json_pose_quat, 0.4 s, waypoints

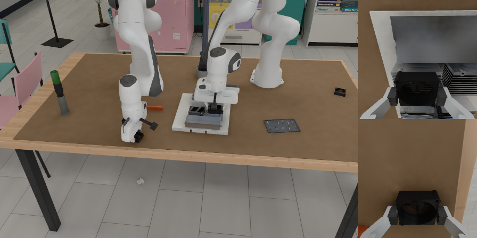R 630 -265 22, 0 0 -100, 99 -17 0, 52. L 462 83 80, 0 0 -100, -5 -100 0, 52. Camera 1746 107 939, -80 -12 -59, -13 99 -3
{"right": {"position": [0.630, -0.265, 0.022], "rotation": [0.002, -0.763, -0.646, -0.002], "gripper": 0.052}, "left": {"position": [0.462, 0.083, 0.080], "rotation": [0.000, 1.000, -0.024, 0.000], "gripper": 0.052}}

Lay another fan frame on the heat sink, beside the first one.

{"right": {"position": [0.631, -0.266, 0.041], "gripper": 0.044}, "left": {"position": [0.461, 0.083, 0.079], "gripper": 0.067}}
